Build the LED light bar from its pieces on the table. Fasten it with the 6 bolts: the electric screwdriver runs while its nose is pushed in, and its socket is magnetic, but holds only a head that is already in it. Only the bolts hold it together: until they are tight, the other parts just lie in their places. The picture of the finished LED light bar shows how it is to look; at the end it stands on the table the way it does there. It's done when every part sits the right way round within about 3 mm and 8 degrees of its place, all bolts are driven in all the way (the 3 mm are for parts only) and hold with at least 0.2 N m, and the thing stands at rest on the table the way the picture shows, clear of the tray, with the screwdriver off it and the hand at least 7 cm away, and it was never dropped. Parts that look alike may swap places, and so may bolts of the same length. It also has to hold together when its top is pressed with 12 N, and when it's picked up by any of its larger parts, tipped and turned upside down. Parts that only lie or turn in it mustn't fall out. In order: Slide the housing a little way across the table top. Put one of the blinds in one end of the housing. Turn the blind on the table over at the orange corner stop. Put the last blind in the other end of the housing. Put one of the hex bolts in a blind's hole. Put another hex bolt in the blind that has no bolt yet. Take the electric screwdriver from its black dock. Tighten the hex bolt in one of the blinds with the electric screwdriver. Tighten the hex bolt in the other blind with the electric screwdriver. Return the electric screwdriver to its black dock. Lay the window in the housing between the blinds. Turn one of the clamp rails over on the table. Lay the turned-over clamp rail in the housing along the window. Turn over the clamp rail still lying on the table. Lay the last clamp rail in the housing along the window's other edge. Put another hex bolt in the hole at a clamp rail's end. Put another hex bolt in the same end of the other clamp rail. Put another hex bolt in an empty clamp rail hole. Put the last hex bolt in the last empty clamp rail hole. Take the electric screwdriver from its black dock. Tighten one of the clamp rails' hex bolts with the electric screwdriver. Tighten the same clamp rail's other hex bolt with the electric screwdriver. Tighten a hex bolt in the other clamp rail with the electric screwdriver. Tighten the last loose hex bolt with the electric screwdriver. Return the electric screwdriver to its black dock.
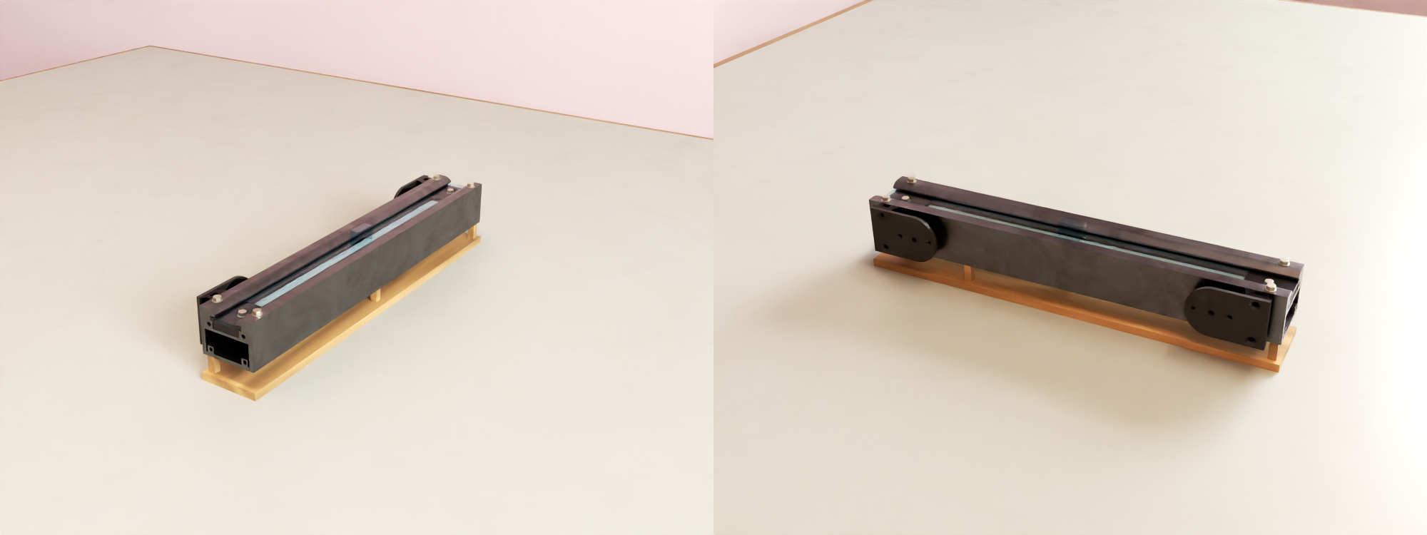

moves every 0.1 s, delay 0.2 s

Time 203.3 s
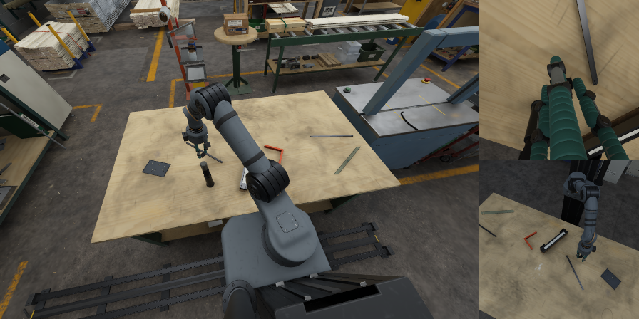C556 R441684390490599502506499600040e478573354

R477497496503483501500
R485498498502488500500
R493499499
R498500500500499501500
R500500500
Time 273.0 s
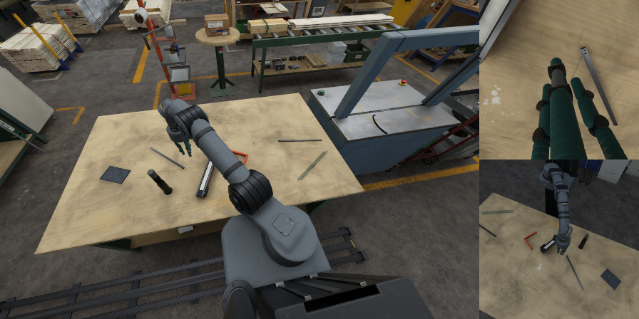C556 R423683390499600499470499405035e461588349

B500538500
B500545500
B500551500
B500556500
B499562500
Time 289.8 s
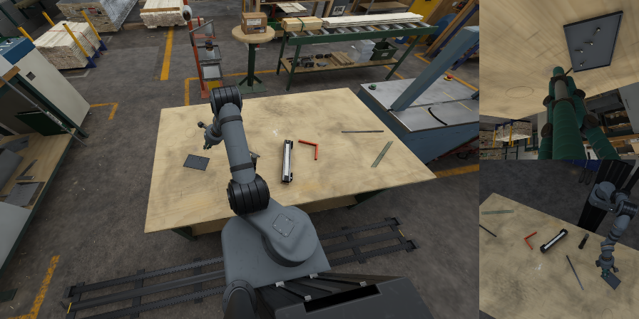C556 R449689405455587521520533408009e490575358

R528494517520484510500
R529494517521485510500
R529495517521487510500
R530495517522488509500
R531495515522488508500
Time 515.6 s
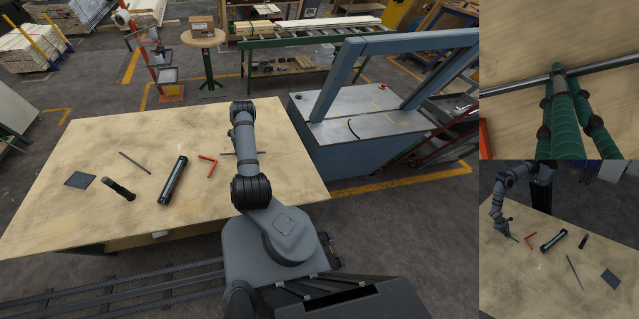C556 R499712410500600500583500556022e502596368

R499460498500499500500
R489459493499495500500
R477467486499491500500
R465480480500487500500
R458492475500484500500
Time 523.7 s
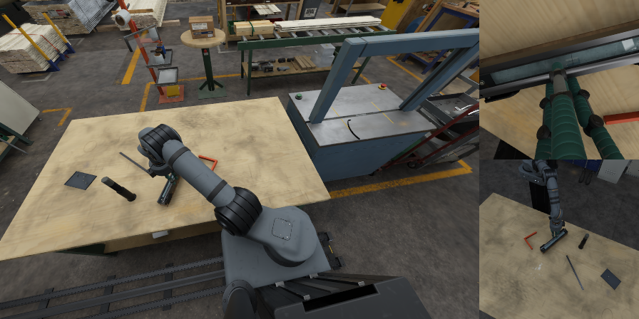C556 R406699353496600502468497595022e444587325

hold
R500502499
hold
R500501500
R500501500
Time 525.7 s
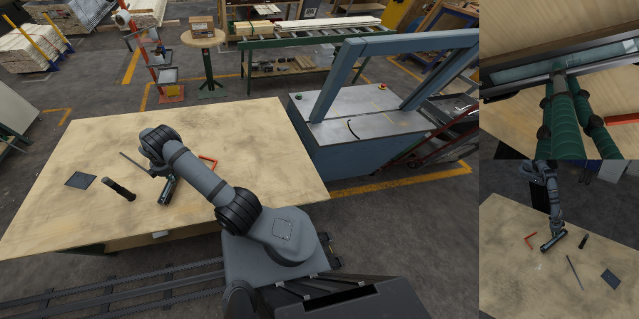C556 R406701353496600502468497595022e444587325

hold
hold
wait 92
R500498500
R500494500
R501486500
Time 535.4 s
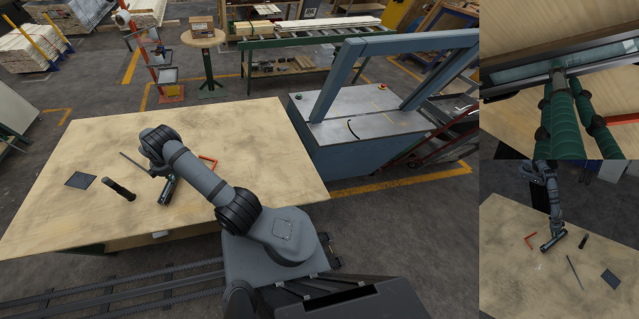C556 R406701353496600502468497595028e444587325

R500477500
R503469504500503500504e508482494
R512466510500508500500
R521470518499514499500
R530484526498521499500
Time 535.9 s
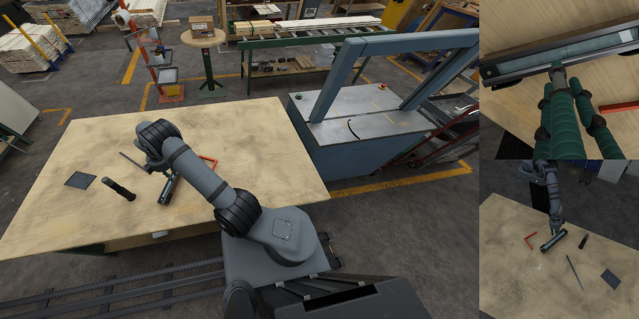C556 R407688354496600502471497596032e446580323

R536497531498526500500
R537502532499527500500
R537501531499526499504
R538499531499526499500
R538500532499526500504
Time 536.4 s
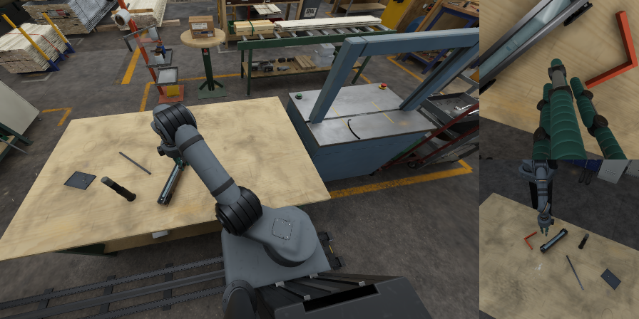C556 R424683369497600501513499599032e456574331

R538501533499526500500
R539501533499526499503
R538500532499525499500
R538500532500526500500
R538500532500526500500
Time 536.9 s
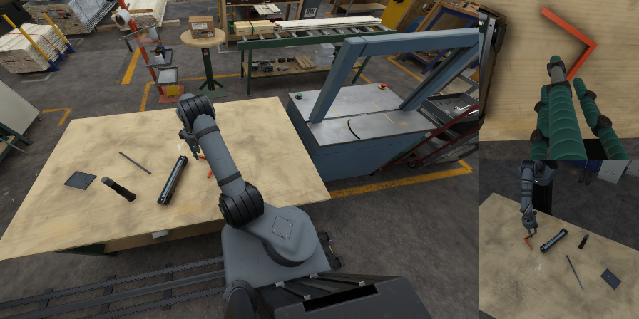C556 R445683387498600500559501581041e469575343

R537500531499526499504
R537501531499526499500
R537501532500526499500
R538500531500525499503e523515518
R537499530500525500505
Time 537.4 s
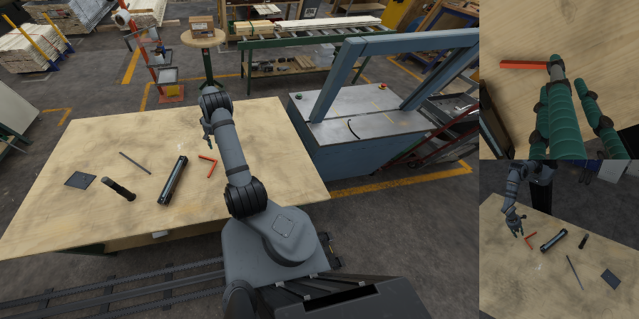C556 R466683404499600499590501543045e481579355

R535500527501523500500
R529501523501519500500
R520501516500513499500
R512500510500508499500
hold
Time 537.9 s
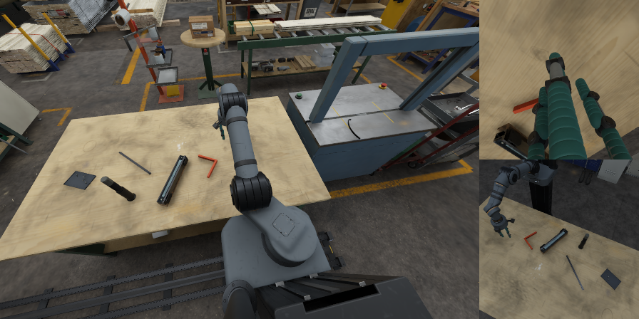C556 R484682419499600499600501502050e494585365

hold
hold
hold
hold
hold
B500502500
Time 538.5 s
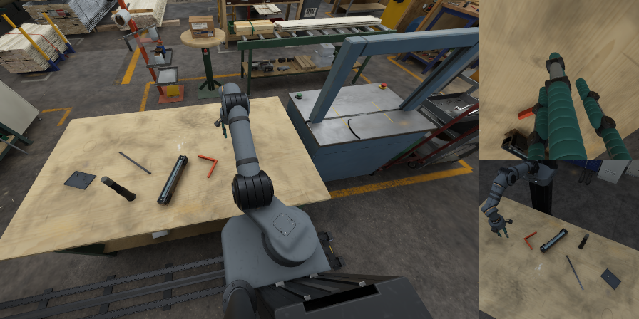C556 R486682420500600499600500497050e496587367

B500507500
B500514500
B500521500
B500528500
B500535500
B500541500
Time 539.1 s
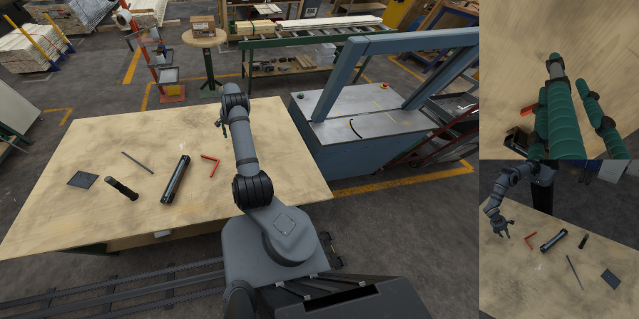C556 R485682420500600499600500497050e495587367

B500546500
B500551500
B500556500
B500560501
B500563501
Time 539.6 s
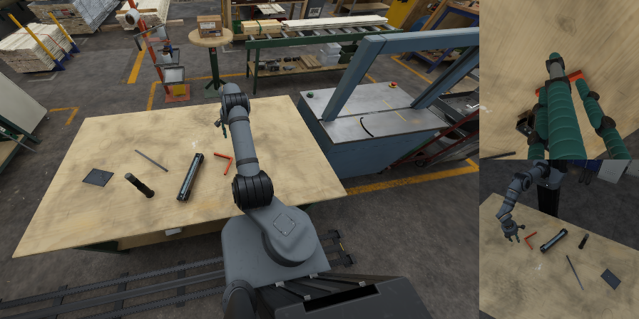C556 R485682420500600499600500497050e495587367

B500566500
B500569500
B500571500
B500572500
B500572500
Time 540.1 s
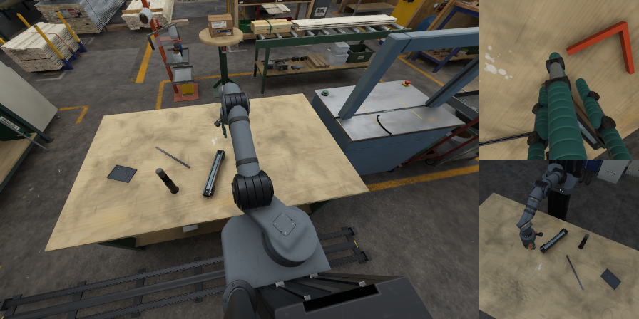C556 R485682420500600499600500497050e491587366

B500572500
B501570500
B501569501
B500565501
R501500500 B500563500
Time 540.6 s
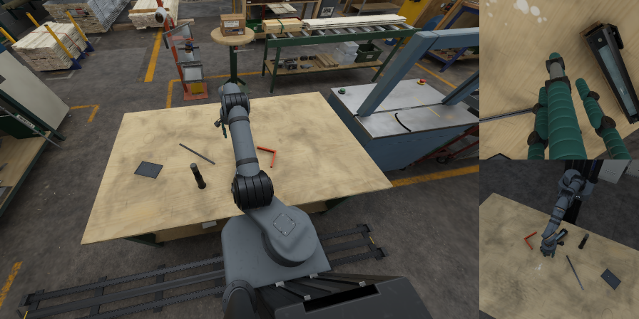C556 R486682420500600499600500497050e495587367

B500560500
B500555500
B500550500
B500545500
B500540500
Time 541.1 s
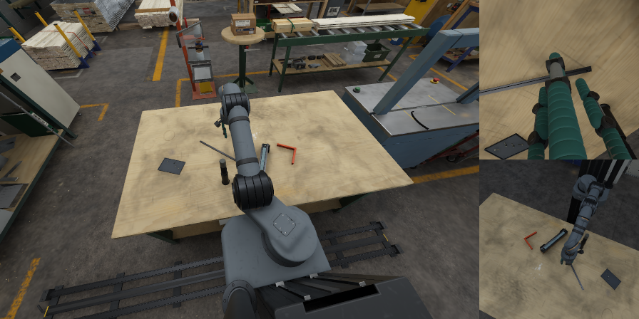C556 R486682420500600499600500497050e496587367

B501533500
B501526500
B499520500
B499513500
B501507500
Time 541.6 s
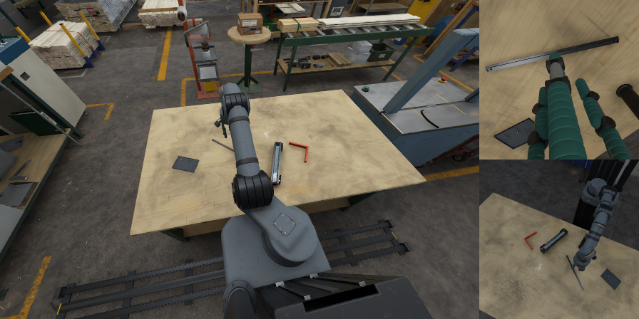C556 R486682420500600499600500497050e496587367

hold
hold
hold
hold
hold
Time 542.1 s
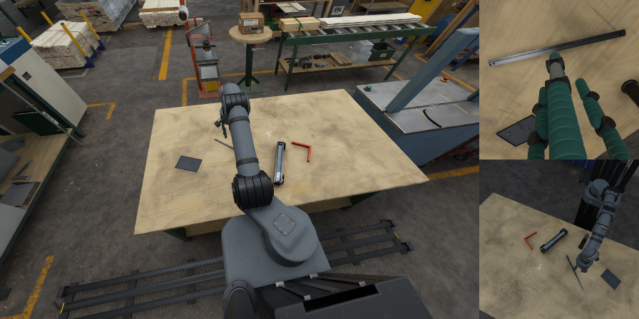C556 R486683420500600499600500497050e496587366

hold
hold
hold
hold
hold
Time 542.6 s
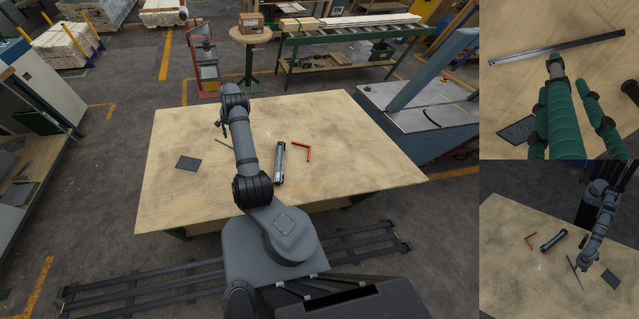C556 R486682420500600499600500497050e496587367

hold
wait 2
R501505500
R501512501
R502519502
R503524502
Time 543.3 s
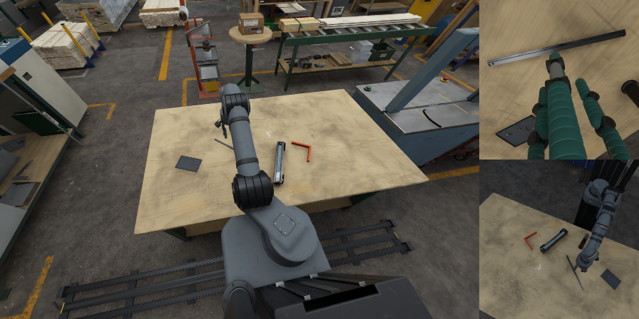C556 R486684420500600499600500497050e496588367

R503523502
R502518501
R501510501
hold
hold
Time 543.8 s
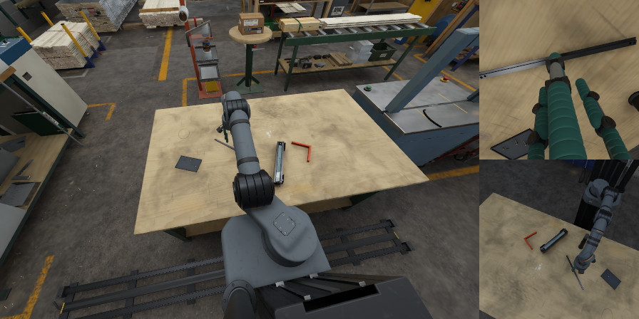C556 R487694421500600499600500497050e496595369

R500500500
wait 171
R500500500500500500503
R504501498500498500500
R510501495500496500494
R518502490500493500500
R525504484500489500486
